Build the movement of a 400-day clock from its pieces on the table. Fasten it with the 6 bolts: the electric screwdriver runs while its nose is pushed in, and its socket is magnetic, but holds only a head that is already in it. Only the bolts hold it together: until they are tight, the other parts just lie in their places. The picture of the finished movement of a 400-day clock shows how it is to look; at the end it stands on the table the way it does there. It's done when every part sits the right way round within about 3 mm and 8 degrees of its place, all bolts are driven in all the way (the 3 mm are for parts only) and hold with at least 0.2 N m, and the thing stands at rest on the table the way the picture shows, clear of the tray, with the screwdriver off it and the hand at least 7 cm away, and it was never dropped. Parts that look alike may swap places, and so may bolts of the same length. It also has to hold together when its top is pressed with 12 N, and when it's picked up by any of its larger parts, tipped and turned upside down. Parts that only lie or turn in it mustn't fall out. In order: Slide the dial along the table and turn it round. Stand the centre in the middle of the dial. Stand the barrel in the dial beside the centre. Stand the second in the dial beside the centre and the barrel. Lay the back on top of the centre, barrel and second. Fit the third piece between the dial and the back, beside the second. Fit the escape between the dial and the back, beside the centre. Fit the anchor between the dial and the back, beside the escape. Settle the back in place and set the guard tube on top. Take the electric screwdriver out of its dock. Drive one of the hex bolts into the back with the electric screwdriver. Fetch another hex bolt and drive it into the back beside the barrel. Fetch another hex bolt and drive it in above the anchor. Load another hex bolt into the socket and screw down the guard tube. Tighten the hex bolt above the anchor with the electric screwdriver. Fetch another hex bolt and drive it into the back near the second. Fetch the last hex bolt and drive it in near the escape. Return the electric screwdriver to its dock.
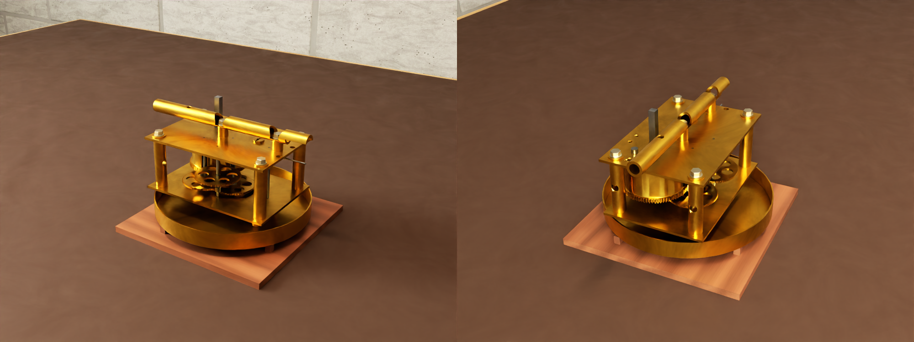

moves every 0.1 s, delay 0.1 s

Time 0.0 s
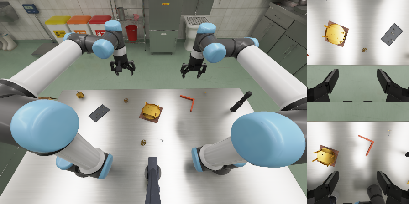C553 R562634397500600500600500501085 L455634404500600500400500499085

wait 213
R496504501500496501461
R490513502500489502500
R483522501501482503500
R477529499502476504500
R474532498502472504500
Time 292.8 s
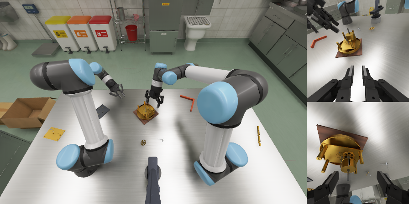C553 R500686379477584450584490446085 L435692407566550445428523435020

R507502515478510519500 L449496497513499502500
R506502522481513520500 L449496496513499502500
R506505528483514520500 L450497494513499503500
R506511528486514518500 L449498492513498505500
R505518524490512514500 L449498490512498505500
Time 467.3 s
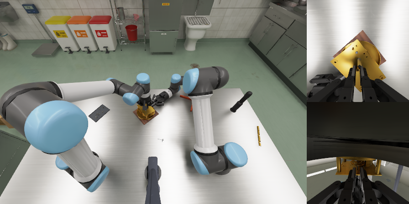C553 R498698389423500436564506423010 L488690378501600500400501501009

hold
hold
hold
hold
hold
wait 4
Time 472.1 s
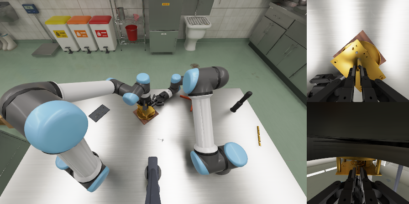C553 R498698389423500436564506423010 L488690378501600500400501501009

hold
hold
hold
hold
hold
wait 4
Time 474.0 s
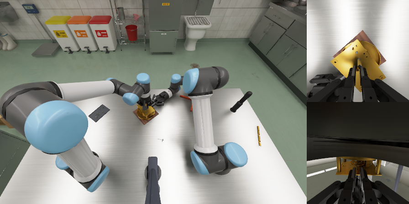C553 R498698389423500436564506423010 L488690378501600500400501501009

hold
hold
hold
hold
hold
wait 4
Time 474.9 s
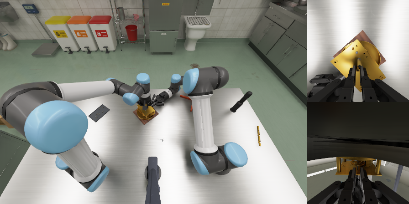C553 R498698389423500436564506423010 L488690378501600500400501501009

hold
hold
hold
hold
hold
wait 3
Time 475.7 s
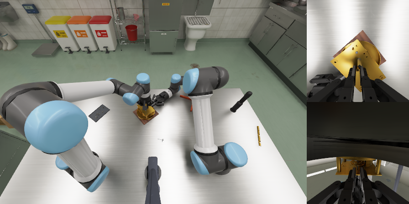C553 R498698389423500436564506423010 L488690378501600500400501501009

hold
hold
hold
hold
hold
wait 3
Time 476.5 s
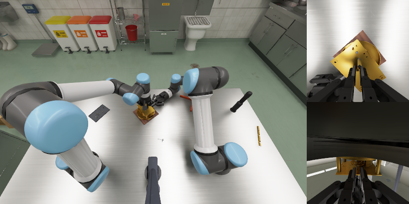C553 R498698389423500436564506423010 L488690378501600500400501501009

hold
hold
hold
hold
hold
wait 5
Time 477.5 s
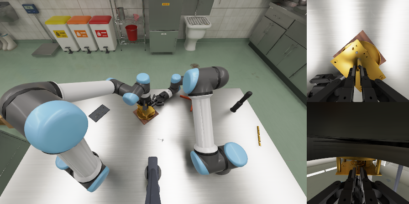C553 R498698389423500436564506423010 L488690378501600500400501501009

hold
hold
hold
hold
hold
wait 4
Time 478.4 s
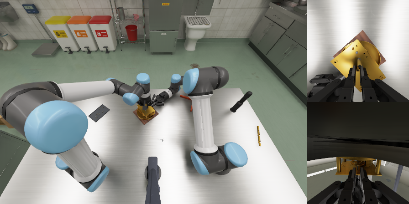C553 R498698389423500436564506423010 L488690378501600500400501501009

hold
hold
hold
hold
hold
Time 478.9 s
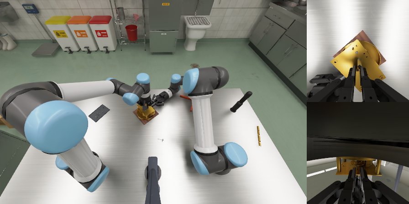C553 R498698389423500436564506423010 L488690378501600500400501501009

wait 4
L500500500500499500500
L500500500500497500500
L500500500500497500500
L500500500500497500500
L500500500500497500500
hold
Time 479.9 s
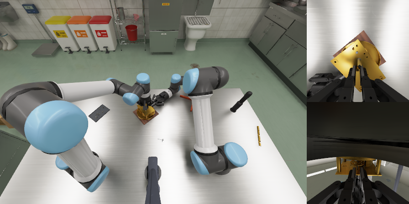C553 R498698389423500436564506423010 L488690378501600500400501497009

hold
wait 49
L500500500500499500500
L500500500500498500500
hold
hold
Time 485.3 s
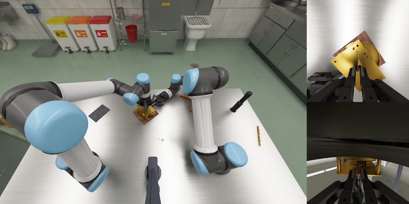C553 R498698389423500436564506423010 L488690378501600500400501494009

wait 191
L500500500500500500514
L500500500500500500509
hold
hold
hold
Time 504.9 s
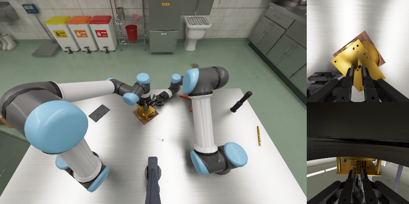C553 R498698389423500436564506423010 L488690378501600500400501494019

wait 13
R504497503 L500496501
R511492509 L500486501
R521489514503499500505 L495476502
R534488516510496501500 L486468503
R544492515517494502496 L475471504
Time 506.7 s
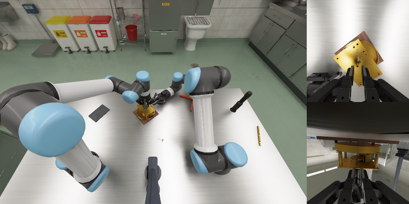C553 R503695393423501436564507424015 L487685378501600501400501494018

R550499513522492501500 L463478505500501500500
R551505512524491499500 L455486506
R551507514525491498500 L453487508500501501500
R550508515524491496500 L453487509500502501500
R550508515523492494500 L453487508
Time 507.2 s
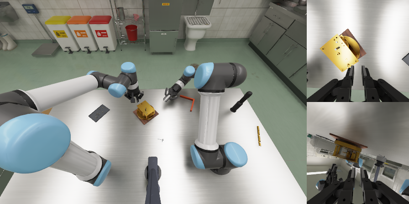C553 R529695400432527431573534441012 L467673382501600501400501495018

R550507517522492493500 L452487507499501501500
R549505518520493492500 L452487508
R549504519519494491500 L453486508500501501500
R550503520519494490500 L456486507
R550503520518495489500 L461488506500501501500
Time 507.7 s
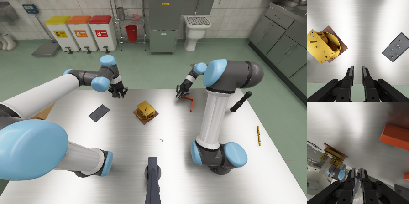C553 R556698409446559440584543466012 L441666386501600501400501497018

R549501519517496488500 L468490505
R550499519517496488500 L475493503
R550496520516496488500 L482495503500501501500
R550494520514497487500 L488497502
R550491519514498486500
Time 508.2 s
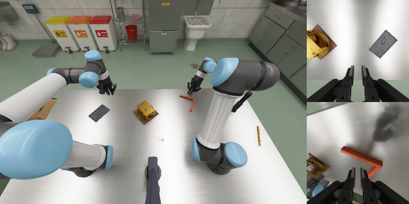C553 R583698420464584459593533484012 L425661388501600501400501499018

R549490517514499486500 L499500500
R549487515513499486500
R549486514512500486500
R548484511511500486500
R542489508509500488500
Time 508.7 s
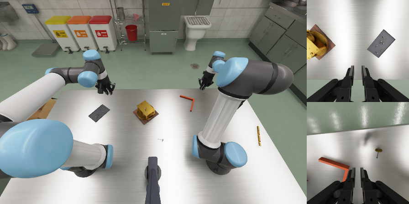C553 R610692429486597480599512491012 L424661389501600501400501499018

R526504504506500492500
R513516500503500495500
R504518498
R501513498
hold
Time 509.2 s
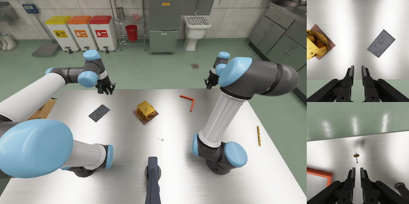C553 R623694430498599489600501491012 L424661389501600501400501499018

hold
hold
hold
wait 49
R500500497501507499500
R499500493501518498500
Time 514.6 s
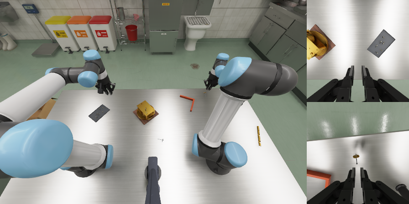C553 R623695430499599489600500491012 L424661389501600501400501499018

R499500490502525497500
R500499489502526497500
R500499489502526498500
R499500489501526498500
R499500489501526498500
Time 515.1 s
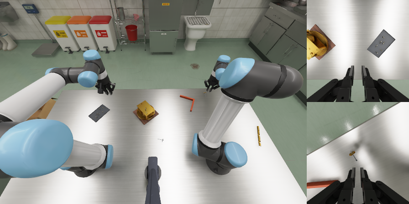C553 R623695425499600493587497451012 L424661389501600501400501499018

R499500488501526498500
R499499489502526498500
R498500489502526498500
R498501488502527499500
R498500488502527499500
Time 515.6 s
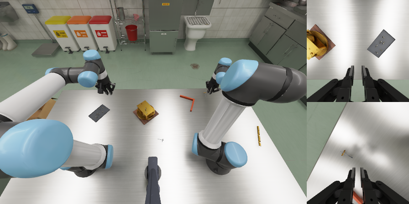C553 R622695419500600496553497415012 L424661389501600501400501499018

R498500488501526499500
R498500489501526499500
R498501489502526499500
R498500489502525499500
R499500491501518500500
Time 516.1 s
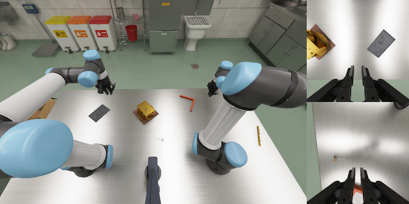C553 R621695413500600499506499400012 L424661389501600501400501499018

hold
R500500499500501500500
hold
hold
hold
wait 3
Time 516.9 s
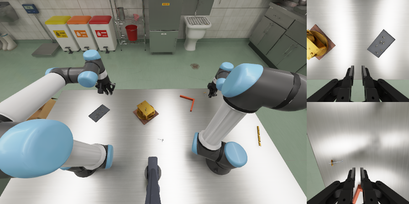C553 R621695410500600500490500401012 L424661389501600501400501499018

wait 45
R500500504500492500500
R501500508500481500500
R501500510500474500500
R501499510500472500500
R501499510500472500500
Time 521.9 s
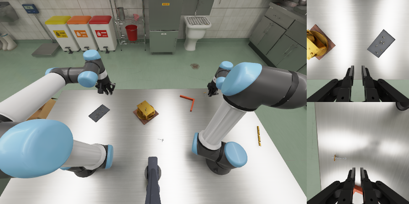C553 R621695414501600500519500402012 L424661389501600501400501499018

R501500510500473500500
R500500510500473500500
R500500510500473500500
R501501510500473500500
R501500510500472500500
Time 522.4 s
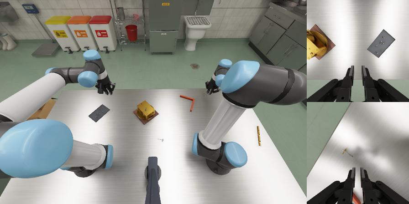C553 R621695419501600500565500424012 L424661389501600501400501499018

R500500509500472500500
R500500510500473500500
R501500510500473500500
R501500510500473500500
R501501510500473500500
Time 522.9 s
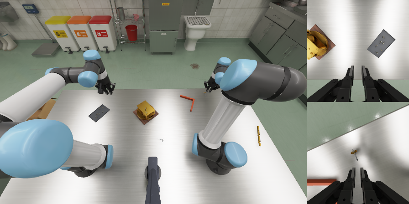C553 R622695425501600500594499467012 L424661389501600501400501499018

R500501509500473501500
R500500507500481501500
R500500503500492500500
hold
hold
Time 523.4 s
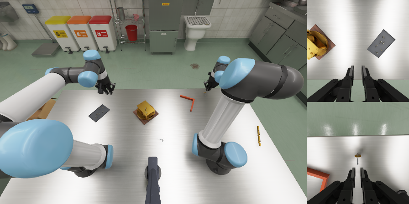C553 R622696428500600500600500500012 L424661389501600501400501499018

hold
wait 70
R500502500
R501510500
R501518500
R500522500499501500500
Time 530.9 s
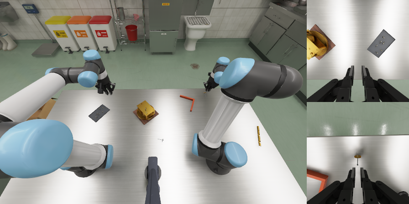C553 R622699428500600500600500499012 L424661389501600501400501499018

R500520501
R500518501
R500515500
R500512500
R500508500
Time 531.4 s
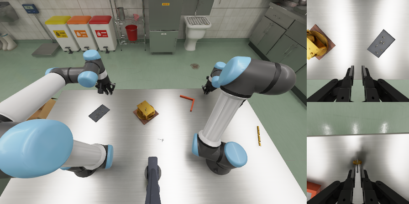C553 R622708428500600499600500498012 L424661389501600501400501499018

R500506500
R499504500
R499502500
hold
hold
hold
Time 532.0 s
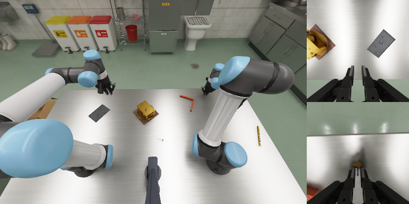C553 R622711428500600499600500498012 L424661389501600501400501499018

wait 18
R500500500500500500488
hold
hold
hold
hold
hold
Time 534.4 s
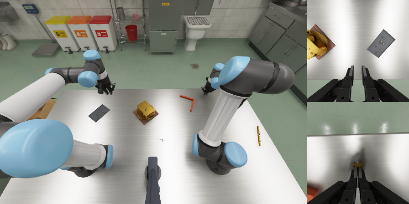C553 R622711428500600499600500498001 L424661389501600501400501499018

hold
hold
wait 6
R500499500
R498491500
R493483502500499500500
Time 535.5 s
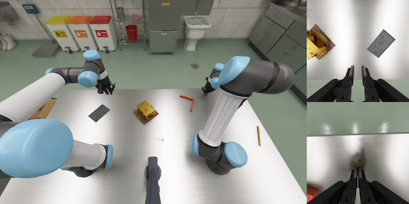C553 R622711428500600499600500498001 L424661389501600501400501499018

R478486507500497500500
R462494511500496500500
R502500500500500500500
L500500500
hold
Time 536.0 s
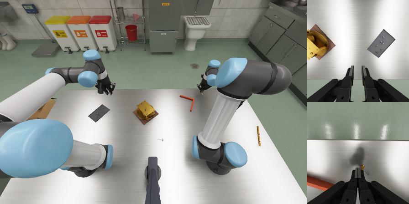C553 R615705430501600499600499501000 L424661389501600501400501499018

R500499500 L500500500
L500500500
hold
R500500500
L500500500
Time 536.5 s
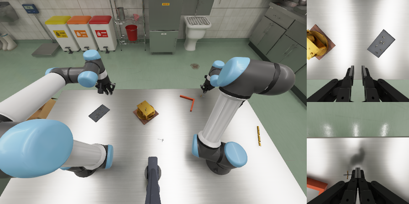C553 R618706429500600499600500500000 L424661389501600501400501499018

hold
hold
hold
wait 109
R500498500
R500490499500499500500
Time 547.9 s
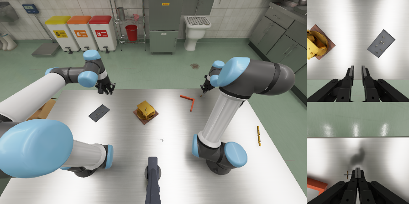C553 R618706429500600499600500500000 L424661389501600501400501499018

R500484499500494500514
R499487498500485500512
R498495496500477500500
R498498495500473500500
R498499496500473500500
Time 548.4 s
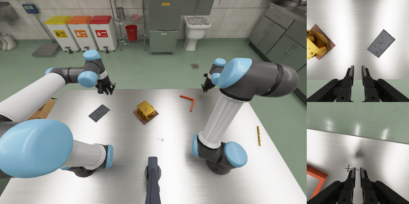C553 R617700428500600500598500521012 L424661389501600501400501499018

R498498496500474500500
R498498496500474500500
R498498496500474500500
R498499496500473500500
R499499496500474500500
